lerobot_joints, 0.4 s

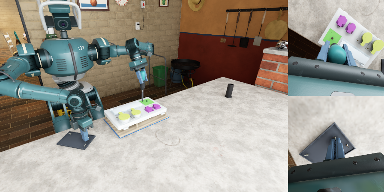R joints 87 24 -103 85 -91 75 -42, 495 -86 19, 0 1 -100, 97 24 0, 2. L joints 86 69 -70 126 -101 99 -106, 419 303 198, 32 12 -94, 35 -94 0, 34. Torso joints 304. Base. Camera 1163 -209 530, -74 51 -43, 57 82 -1
{"right_j1.pos": 87.3, "right_j2.pos": 23.8, "right_j3.pos": -103.0, "right_j4.pos": 85.2, "right_j5.pos": -90.7, "right_j6.pos": 75.2, "right_j7.pos": -42.3, "right_grip.pos": 2, "left_j1.pos": 86.1, "left_j2.pos": 69.1, "left_j3.pos": -70.0, "left_j4.pos": 125.6, "left_j5.pos": -101.4, "left_j6.pos": 99.1, "left_j7.pos": -105.9, "left_grip.pos": 31, "t1.pos": 304.4, "forward.pos": 0.0, "left.pos": 0.0, "turn_left.pos": 0.0}

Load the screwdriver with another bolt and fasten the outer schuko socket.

{"right_j1.pos": 77.3, "right_j2.pos": 45.2, "right_j3.pos": -91.9, "right_j4.pos": 94.6, "right_j5.pos": -76.8, "right_j6.pos": 59.9, "right_j7.pos": -53.6, "right_grip.pos": 0, "left_j1.pos": 89.4, "left_j2.pos": 62.4, "left_j3.pos": -66.7, "left_j4.pos": 123.4, "left_j5.pos": -96.5, "left_j6.pos": 102.2, "left_j7.pos": -100.5, "left_grip.pos": 0, "t1.pos": 304.5, "forward.pos": 0.1, "left.pos": -0.2, "turn_left.pos": 0.0}
